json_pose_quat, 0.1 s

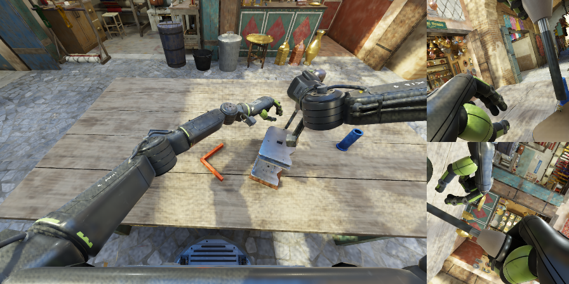R 517 -309 300, 50 -80 -33, 85 53 -2, 0, tips 15 42 123, 21 49 125, 4 44 123, -12 47 121, -28 48 108. L 588 -262 150, 6 -75 -66, -51 55 -66, 13, tips 15 -33 125, 24 -60 126, 6 -61 125, -10 -41 66, -21 -39 59. Base. Head 0 50. Camera 101 -3 564, 64 0 -77, 0 -100 0
{"right": {"position": [0.517, -0.309, 0.300], "rotation": [0.503, 0.390, 0.716, -0.287], "gripper": 0.000, "thumb": [0.015, 0.042, 0.123], "index": [0.021, 0.049, 0.125], "middle": [0.004, 0.044, 0.123], "ring": [-0.012, 0.047, 0.121], "little": [-0.028, 0.048, 0.108]}, "left": {"position": [0.588, -0.262, 0.150], "rotation": [0.084, 0.253, -0.876, 0.403], "gripper": 0.013, "thumb": [0.015, -0.033, 0.125], "index": [0.024, -0.060, 0.126], "middle": [0.006, -0.061, 0.125], "ring": [-0.010, -0.041, 0.066], "little": [-0.021, -0.039, 0.059]}, "base": [0.000, 0.000, 0.000], "head": [0.001, 0.872]}

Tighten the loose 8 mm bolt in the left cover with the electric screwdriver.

{"right": {"position": [0.516, -0.308, 0.299], "rotation": [0.502, 0.390, 0.717, -0.286], "thumb": [0.019, 0.064, 0.113], "index": [0.019, 0.027, 0.113], "middle": [0.005, 0.041, 0.121], "little": [-0.030, 0.045, 0.107]}, "left": {"position": [0.588, -0.263, 0.150], "gripper": 0.012, "index": [0.024, -0.061, 0.126], "middle": [0.007, -0.060, 0.126], "little": [-0.021, -0.040, 0.059]}}
